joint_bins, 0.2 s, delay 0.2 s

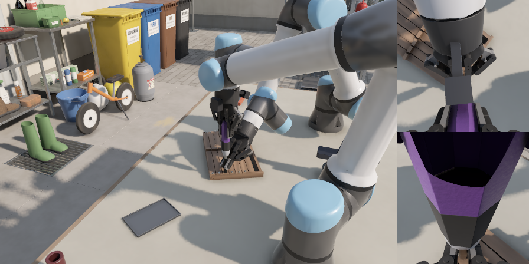R joints 41 32 131 209 69 -19, 352 122 828, 27 72 -64, 93 -36 0, 10. L joints 25 -10 122 112 90 88, 357 133 957, 0 0 -100, -89 46 0, 27. Camera 72 1046 1454, 34 -82 -47, -93 -38 -2

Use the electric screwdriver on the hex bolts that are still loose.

128 128 128 128 128 128 0 128 128 128 128 128 128 51
